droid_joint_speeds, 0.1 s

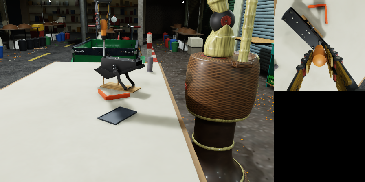R joints -1 21 15 77 0 67 66, 681 11 352, 1 0 -100, 91 41 1, 36. Torso joints 215. Base. Camera 457 1288 400, 3 -95 -31, -100 -3 1

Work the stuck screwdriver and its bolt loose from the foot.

[0.00, 0.00, 0.00, 0.00, 0.00, 0.00, 0.00, 0.85, 0.000, 0.000, 0.000, 0.00]
